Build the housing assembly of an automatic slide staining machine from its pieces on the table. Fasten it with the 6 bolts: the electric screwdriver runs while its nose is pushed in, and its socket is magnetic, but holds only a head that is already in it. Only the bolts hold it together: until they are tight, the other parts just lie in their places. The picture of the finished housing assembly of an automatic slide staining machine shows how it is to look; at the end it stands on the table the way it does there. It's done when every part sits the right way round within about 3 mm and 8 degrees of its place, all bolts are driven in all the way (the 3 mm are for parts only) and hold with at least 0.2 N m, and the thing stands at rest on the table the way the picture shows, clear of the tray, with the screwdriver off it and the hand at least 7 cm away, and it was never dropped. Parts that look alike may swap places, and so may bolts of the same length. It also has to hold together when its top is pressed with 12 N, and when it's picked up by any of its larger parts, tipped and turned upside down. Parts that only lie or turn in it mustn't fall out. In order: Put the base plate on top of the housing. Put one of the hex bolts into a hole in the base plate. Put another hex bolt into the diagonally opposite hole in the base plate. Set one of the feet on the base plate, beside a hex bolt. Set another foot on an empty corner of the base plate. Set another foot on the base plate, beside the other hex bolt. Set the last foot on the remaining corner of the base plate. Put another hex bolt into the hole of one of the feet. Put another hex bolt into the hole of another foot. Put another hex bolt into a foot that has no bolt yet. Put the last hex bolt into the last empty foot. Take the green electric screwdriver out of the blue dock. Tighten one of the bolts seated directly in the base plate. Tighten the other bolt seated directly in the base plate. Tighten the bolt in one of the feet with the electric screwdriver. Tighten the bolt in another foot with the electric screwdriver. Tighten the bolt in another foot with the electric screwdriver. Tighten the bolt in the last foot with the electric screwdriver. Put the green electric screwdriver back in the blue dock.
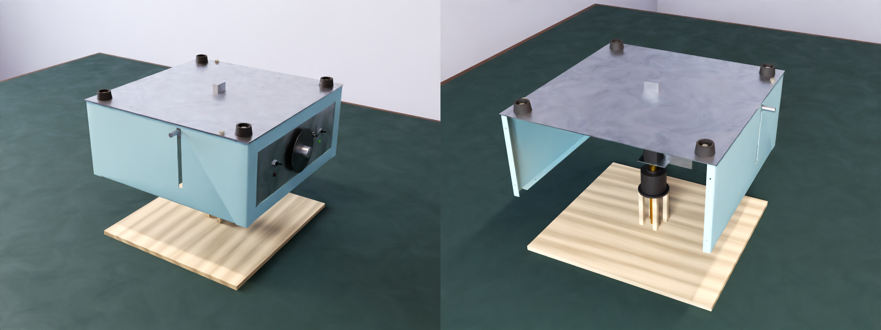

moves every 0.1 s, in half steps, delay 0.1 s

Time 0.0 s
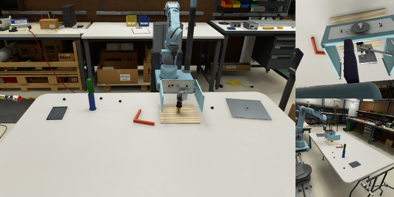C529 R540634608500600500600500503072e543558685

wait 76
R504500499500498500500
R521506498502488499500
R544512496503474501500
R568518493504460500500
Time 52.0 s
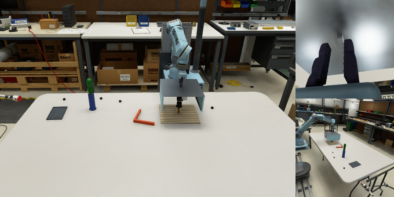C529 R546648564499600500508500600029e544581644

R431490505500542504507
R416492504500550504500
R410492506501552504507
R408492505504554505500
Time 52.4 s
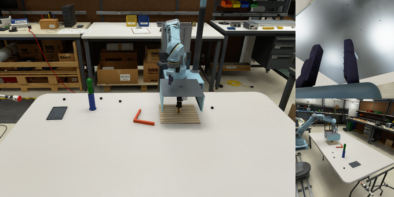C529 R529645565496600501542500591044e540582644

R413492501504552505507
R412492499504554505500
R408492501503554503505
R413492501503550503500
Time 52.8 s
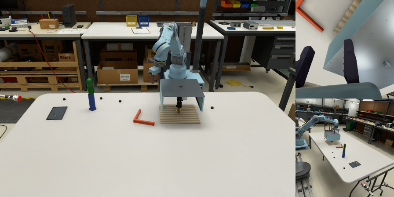C529 R509643565495600506575500566056e534588640

R419494501503546503504
R432496500503540503500
R451496501503528501500
R475498501503516501500
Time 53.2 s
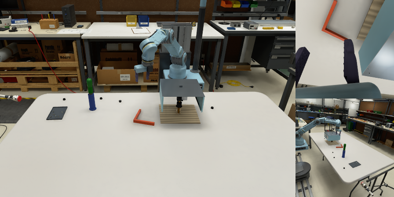C529 R494642566496599509591500541060e529596636

hold
R500500500
hold
hold
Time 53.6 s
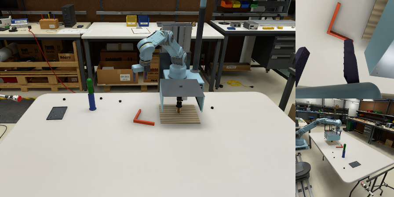C529 R493642566496599510592500538060e528597635

hold
B500496500
B500489500
B500480500
B500472500
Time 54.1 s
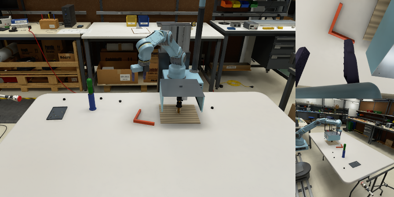C529 R489642566496599510592500539060e524597635

B500465500
B500459500
B500453500
B500447500
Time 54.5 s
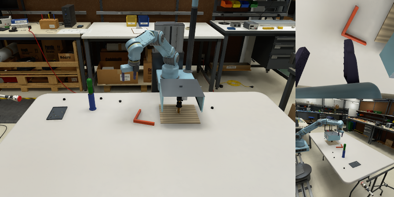C529 R471642565496599510592500539060e506597634

B500443500
B500439500
B500436500
B500434500
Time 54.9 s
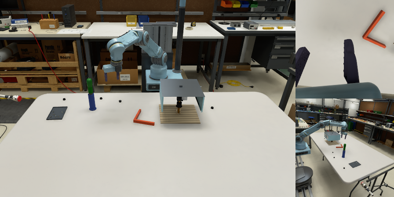C529 R444642565496599510592500539060e479597634

B500433500
B500431501
B500433500
B500434500
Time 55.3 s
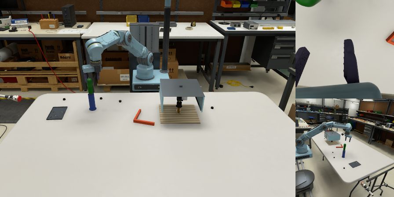C529 R415642564496599510592500539060e450597633

B500437500
B500442500
B499446500
B499452500
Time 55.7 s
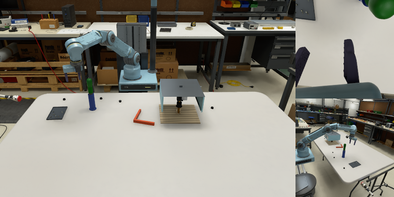C529 R388642563496599510592500539060e423597632

B501457500
B501462500
B499470500
B499478500
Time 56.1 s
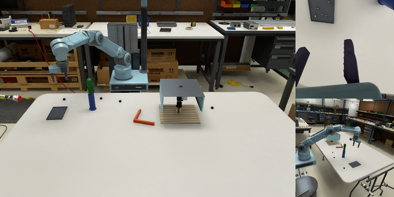C529 R371642563496599510592500539060e406597632

B500486500
hold
hold
hold
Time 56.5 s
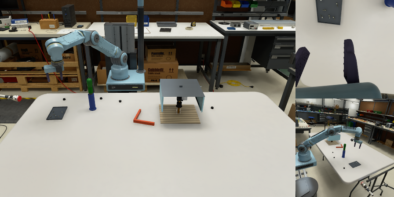C529 R368642563496599510592500539060e403597632

hold
hold
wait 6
R500504500500502500500
R500520500500512500500
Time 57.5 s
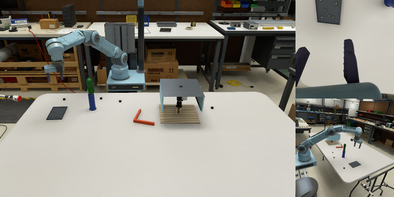C529 R368642563496599510592500538060e403597632

R497542499503522501500
R499564498504534500500
R502578495504544500500
R501586497504548500500
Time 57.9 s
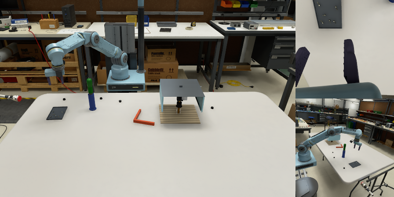C529 R368653563498599513598500519060e402600630

R499590498504550500500
R499584498504548500500
R499578498504544500500
R499560498502534499500
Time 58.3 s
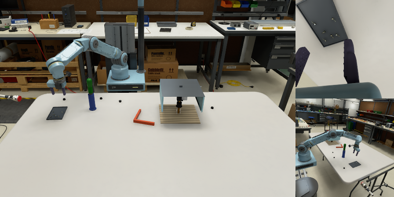C529 R368672562503599516598500482060e400608626

R499542498502522499500
R500522500502512499500
hold
hold
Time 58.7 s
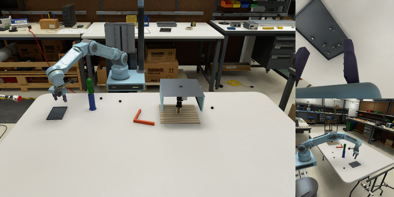C529 R368680562506598517595500468060e399611624

hold
hold
hold
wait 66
R496504500498506501496
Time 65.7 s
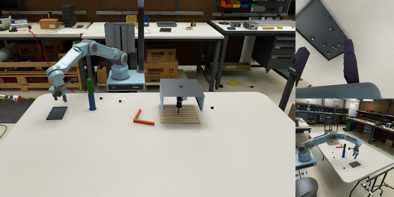C529 R368680562506598517595500468060e399611624

R490510497496516501500
R485518493494528502492
R476524488493540505500
R471528485493544505493
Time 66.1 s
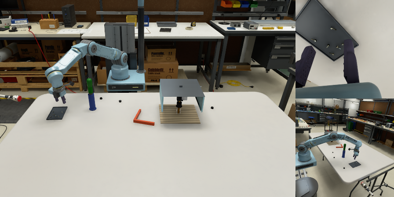C529 R364683560507599512586500449050e398613624

R469528486493546505500
R467528487494548507493
R467530487492550507500
R469528486493548509495
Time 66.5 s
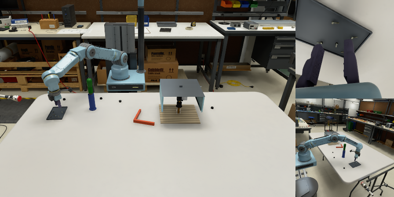C529 R357690557505600504562500422035e395618623

R473526491497544508500
R477522490496538506496
R480516493498528505500
R490508495499516503500
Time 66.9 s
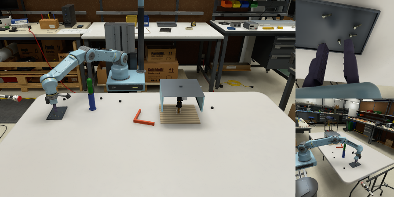C529 R352694555501600500538500407026e394623621

hold
hold
R500500500
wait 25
R500500500500500500493
R498504501
